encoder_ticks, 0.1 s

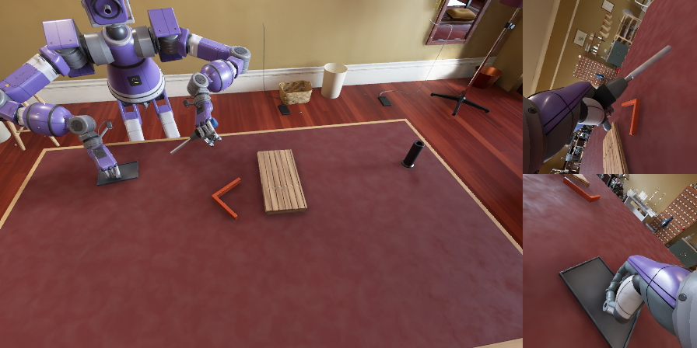R joints 96 61 -89 125 33 -59 62, 472 -163 -3, 0 -1 -100, 96 28 -1, 0, tips 18 40 105, 19 54 106, 7 44 65, -10 43 58. L joints 92 63 -67 125 20 -62 34, 583 225 143, 50 31 -81, -81 50 -31, 0, tips 19 -68 114, 21 -74 125, 5 -42 121, -13 -61 121. Torso joints 334. Base. Camera 1361 67 789, -62 28 -73, 40 92 2
3135,2741,1040,3473,2428,1375,2755,0,18,40,105,19,54,106,7,44,65,-10,43,58,3097,2764,1287,3467,2278,1344,2439,0,19,-68,114,21,-74,125,5,-42,121,-13,-61,121,334,0,0,2048

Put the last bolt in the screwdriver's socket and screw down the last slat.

3137,2740,1041,3474,2432,1370,2753,0,18,44,103,19,52,105,7,44,65,-10,43,57,3098,2765,1288,3468,2283,1344,2439,0,21,-88,99,21,-63,123,5,-36,118,-13,-61,121,334,0,0,2048
